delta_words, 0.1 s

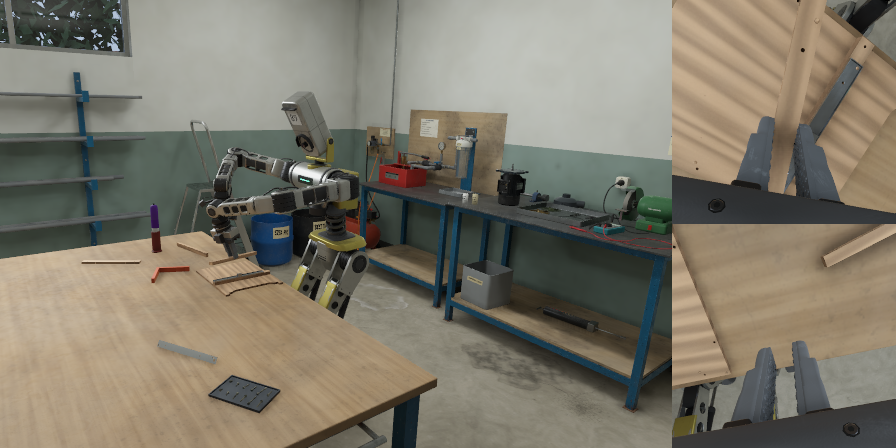R -494 577 2064, 0 100 0, -59 0 81, 16. L -399 612 1828, 25 95 16, 82 -12 -56, 18. Base. Camera 708, 1 25 97, 100 -3 0

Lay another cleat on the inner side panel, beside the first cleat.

R right 0 tipaway 0 L left 9 down 18 away 26 tipaway 5 cw 12 tipleft 1 close 8 B500500500
